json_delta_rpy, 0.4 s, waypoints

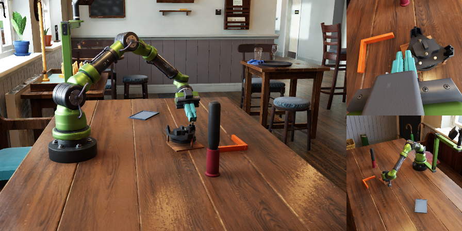R 453 102 98, 9 -83 -54, -100 -9 -3, 6. Camera 201 -1313 489, 12 96 -26, 99 -12 0

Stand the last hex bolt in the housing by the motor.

{"arm": {"position": {"x": -1.0, "y": 2.2, "z": -0.9}, "rotation": {"roll": -6.2, "pitch": -0.5, "yaw": 0.1}, "grip": 0.04}}
